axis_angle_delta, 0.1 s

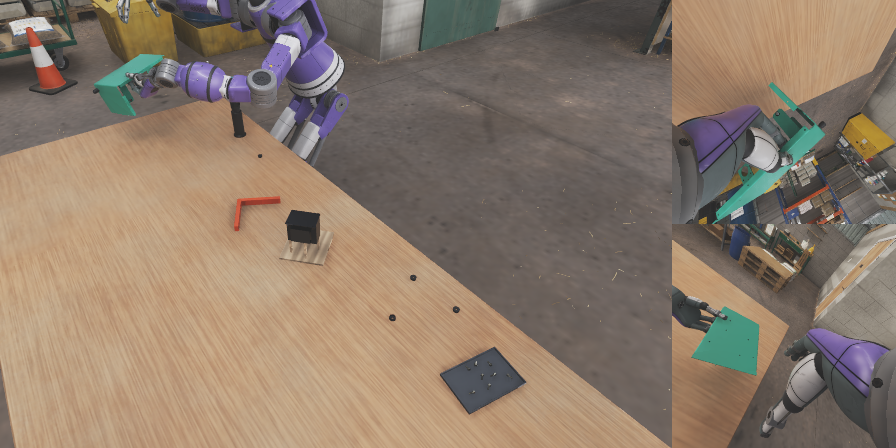R 471 -220 384, 0 0 -100, 100 0 0, 96, tips 15 -12 123, 21 106 124, 4 106 125, -13 107 122. L 615 -26 258, 28 -93 24, -7 23 97, 0, tips 16 -43 124, 21 -54 125, 1 -52 125, -12 -48 120. Base. Camera 950 1562 845, -46 -60 -65, -79 61 0

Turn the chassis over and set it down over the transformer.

right position: -0.1 0.0 0.0
left position: -0.1 0.0 1.0; rotation: -0.96 -0.28 0.00 8.0; thumb: 0.1 -3.6 -2.1; index: -0.1 2.3 -1.3; middle: 0.4 1.2 -0.7; ring: 0.0 0.1 0.0
base: 0.0 0.0 0.0
